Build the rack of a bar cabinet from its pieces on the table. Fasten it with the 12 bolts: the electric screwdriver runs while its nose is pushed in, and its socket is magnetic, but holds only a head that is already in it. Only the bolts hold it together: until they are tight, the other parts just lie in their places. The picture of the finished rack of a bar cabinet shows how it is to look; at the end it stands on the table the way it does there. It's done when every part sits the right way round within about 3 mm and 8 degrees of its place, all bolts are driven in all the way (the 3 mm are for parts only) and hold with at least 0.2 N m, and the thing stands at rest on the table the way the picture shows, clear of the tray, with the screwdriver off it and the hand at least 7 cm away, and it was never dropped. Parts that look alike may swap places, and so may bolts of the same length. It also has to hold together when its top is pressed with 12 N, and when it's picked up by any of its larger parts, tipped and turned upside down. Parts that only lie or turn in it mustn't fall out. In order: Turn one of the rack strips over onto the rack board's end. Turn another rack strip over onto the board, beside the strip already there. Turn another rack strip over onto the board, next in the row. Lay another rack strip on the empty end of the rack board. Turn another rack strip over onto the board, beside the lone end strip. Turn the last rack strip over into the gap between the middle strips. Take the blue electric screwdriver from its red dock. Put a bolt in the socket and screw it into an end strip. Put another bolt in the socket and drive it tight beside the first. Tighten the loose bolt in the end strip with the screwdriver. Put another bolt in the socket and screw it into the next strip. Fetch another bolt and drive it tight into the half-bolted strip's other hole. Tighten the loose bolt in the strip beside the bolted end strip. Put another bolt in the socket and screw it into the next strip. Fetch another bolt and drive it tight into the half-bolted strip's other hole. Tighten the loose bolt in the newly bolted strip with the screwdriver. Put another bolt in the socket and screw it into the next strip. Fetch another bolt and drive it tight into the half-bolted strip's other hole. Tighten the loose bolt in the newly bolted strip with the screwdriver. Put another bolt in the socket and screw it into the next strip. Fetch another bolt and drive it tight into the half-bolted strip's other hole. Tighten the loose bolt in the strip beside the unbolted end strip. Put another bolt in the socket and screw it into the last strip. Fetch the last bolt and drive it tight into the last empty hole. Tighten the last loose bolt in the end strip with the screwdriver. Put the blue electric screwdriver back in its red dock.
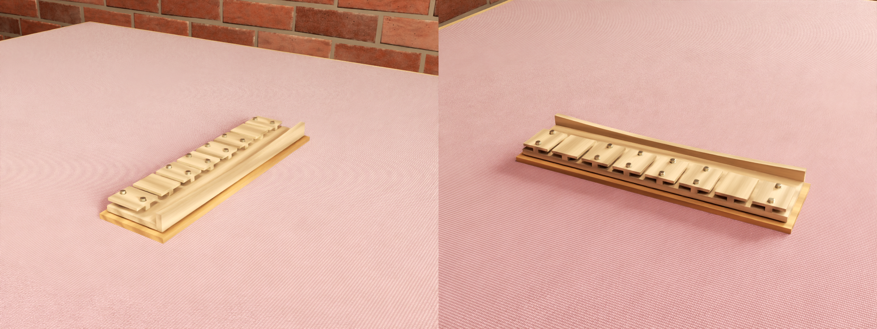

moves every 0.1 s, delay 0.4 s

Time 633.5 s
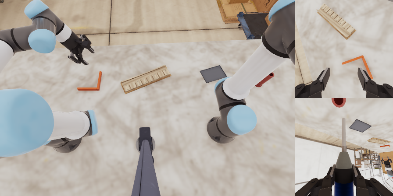C566 R669639373438548563429500430036 L423661379534594502466514407067

hold
hold
hold
hold
hold
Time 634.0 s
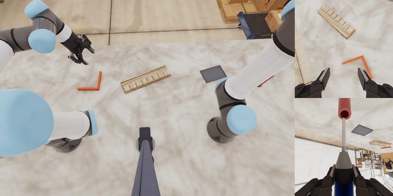C566 R673645372439547564428500431036 L423661379534594502466514407067

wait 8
R500502500
R500506499
R499513499500500501500
R499519499
R500525500501500501500
R501529500
R500532500
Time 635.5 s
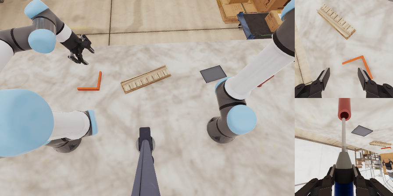C566 R673647372439547563428500430036 L423661379534594502466514407067

R500532499
R500530499
R499525499
R499519499
R500511499
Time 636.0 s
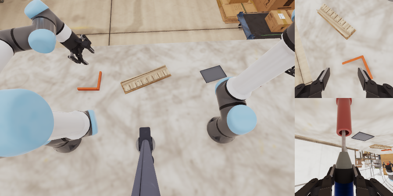C566 R673663372438545564428500430036 L423661379534594502466514407066

R500505500
R500504500
R500502500
hold
hold
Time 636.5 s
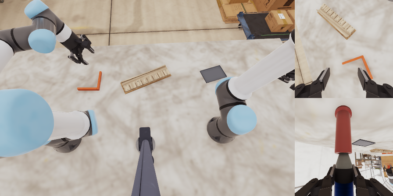C566 R673674372438546564428500430036 L423661379534594502466514407066

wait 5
R499500501500500501524
hold
hold
hold
R503499497
R506496493
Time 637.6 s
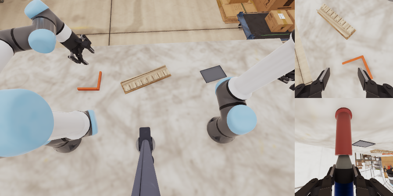C566 R673675372438546564428500430039 L423661379534594502466514407067

R512492487
R519486480
R523483476
R524481475
R520484479
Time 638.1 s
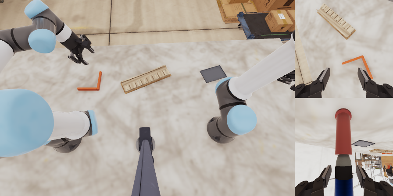C566 R674674371438546564428500431060 L423661379534594502466514407067

R514490486
R508495492
hold
R501500500
hold
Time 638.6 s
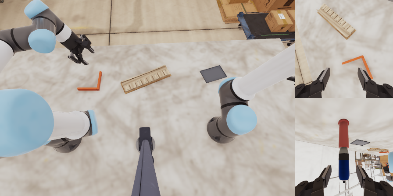C566 R685665359438546564428500431060 L423661379534594502466514407066

hold
hold
hold
hold
hold
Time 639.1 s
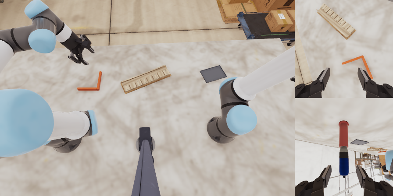C566 R688664357438546564428500431060 L423661379534594502466514407067

hold
hold
hold
hold
hold
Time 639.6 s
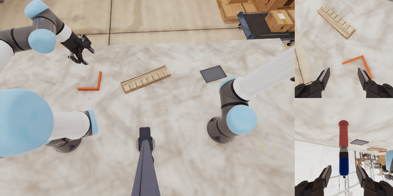C566 R687664357438546564428500430060 L423661379534594502466514407067

hold
hold
hold
hold
hold
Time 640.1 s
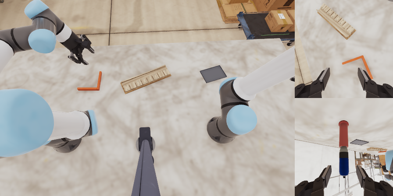C566 R687664357438546564428500430060 L423661379534594502466514407067

done
